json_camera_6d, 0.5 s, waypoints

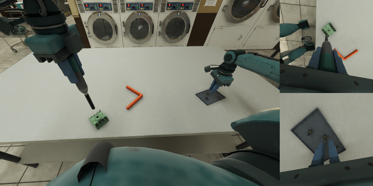R 438 -22 637, 1 70 72, -2 -72 70, 13. L -190 -53 319, 0 69 72, 9 -72 69, 28. Base. Head -17 46. Camera 486, 0 -70 -72
{"right": {"position": [0.438, -0.022, 0.637], "rotation": [-1.000, 0.019, -0.002, -0.015, -0.717, 0.697], "gripper": 0.013}, "left": {"position": [-0.190, -0.053, 0.319], "rotation": [-0.996, -0.066, 0.062, 0.091, -0.717, 0.691], "gripper": 0.028}, "base": [0.000, 0.000, 0.000], "head": [-0.305, 0.801]}

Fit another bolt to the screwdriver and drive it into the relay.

{"right": {"position": [0.439, -0.003, 0.656], "rotation": [-1.000, 0.013, -0.021, -0.024, -0.716, 0.698], "gripper": 0.013}, "left": {"position": [-0.190, -0.054, 0.318], "rotation": [-0.996, -0.067, 0.062, 0.091, -0.717, 0.691], "gripper": 0.000}, "base": [0.000, 0.000, 0.000], "head": [-0.305, 0.801]}
